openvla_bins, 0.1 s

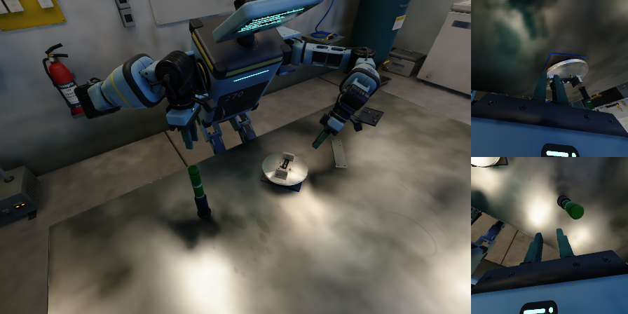R -128 -47 663, 5 73 68, -22 67 -71, 28. L 312 -49 876, -47 75 46, -31 36 -88, 12. Base. Camera 674, -5 -73 -68

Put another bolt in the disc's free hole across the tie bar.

128 128 128 128 128 128 65 142 119 135 116 140 136 28 128 128 128
